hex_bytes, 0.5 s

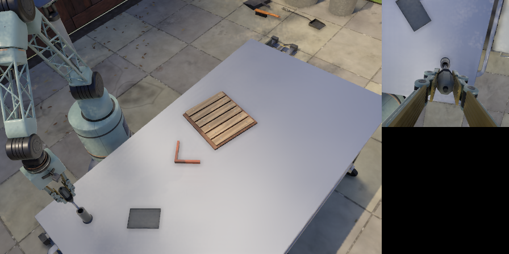R -638 1157 609, 1 100 -2, -66 0 -75, 30. Base. Camera 1404, -8 78 62, 99 10 0

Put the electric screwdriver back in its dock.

8057F9919800800800EA3800800800
